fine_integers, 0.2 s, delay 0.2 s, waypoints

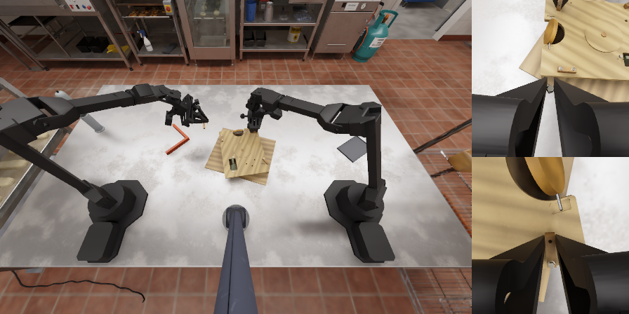R 404 -80 813, 0 1 -100, 100 -7 0, 9. L 387 132 898, 9 -64 -77, -99 -15 2, 6. Head 0 60. Camera -93 0 1412, 50 0 -87, 0 -100 0
40424,-7957,81329,-22995,-21347,-66,850,38722,13186,89795,19721,-16764,6993,612,6,10462

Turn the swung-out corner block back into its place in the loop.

40195,-7939,81330,-21675,-22689,-156,0,38732,13118,89697,19685,-16771,6935,0,-26,10469
